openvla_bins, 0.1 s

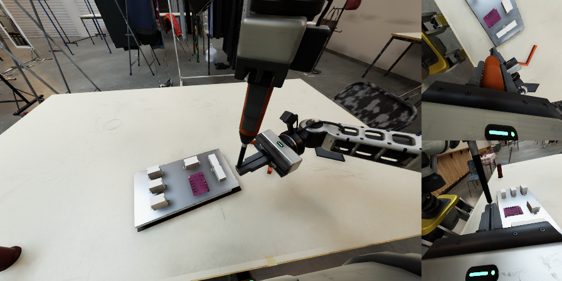R 76 69 343, -90 42 -12, -40 -66 64, 2. L 68 -40 223, -1 69 72, 45 -64 62, 34. Base. Head -8 46. Camera 444, 0 -69 -72

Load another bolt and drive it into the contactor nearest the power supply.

128 128 128 128 128 128 0 128 128 128 127 143 144 0 128 128 128 128 128
